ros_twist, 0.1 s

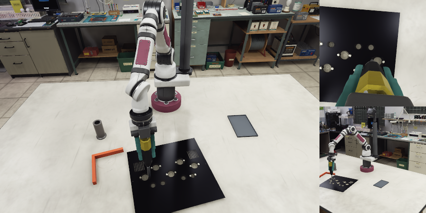R 468 -83 140, 19 4 -98, 21 -98 0, 33. Camera 883 -28 675, -78 -1 -62, 2 100 -3

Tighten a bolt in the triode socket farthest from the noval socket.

twist: {linear: {x: 0.000, y: 0.000, z: 0.000}, angular: {x: 0.00, y: 0.00, z: 0.00}}
gripper: {position: 0.000}
